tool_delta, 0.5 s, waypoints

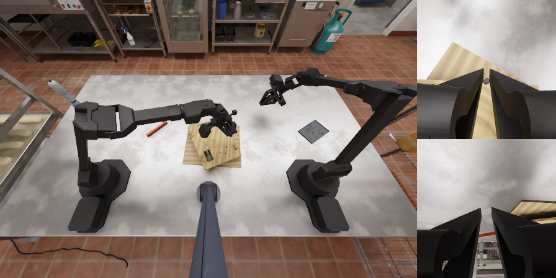R 291 562 555, -68 73 -5, 10 2 -99, 11. L 115 532 366, 54 83 15, 37 -8 -93, 6. Head 0 60. Camera 1412, 0 87 50, 100 0 0

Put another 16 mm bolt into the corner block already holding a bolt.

R584524443504527498500 L472569525496494520494
